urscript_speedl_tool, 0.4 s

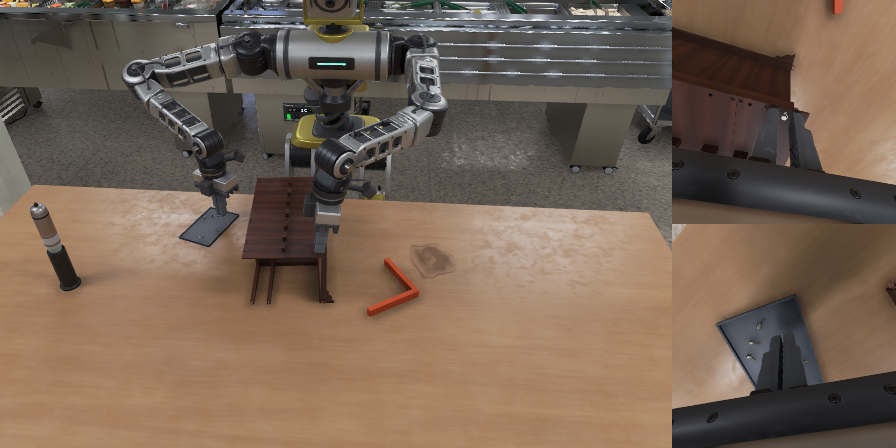R -323 850 1170, 1 100 1, 86 0 -51, 2. L -45 718 865, -17 99 -1, 6 0 -100, 13. Base. Camera 888, -1 61 79, 100 1 0

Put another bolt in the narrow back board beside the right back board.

speedl(in_tool([-0.025, 0.027, -0.063, -0.01, 0.24, 1.10]), a=5) # right
rq_move(254) # right
speedl(in_tool([-0.008, -0.003, -0.031, -0.01, -0.01, -0.01]), a=5) # left
rq_move(225) # left
set_base([0.000, 0.000, 0.000])
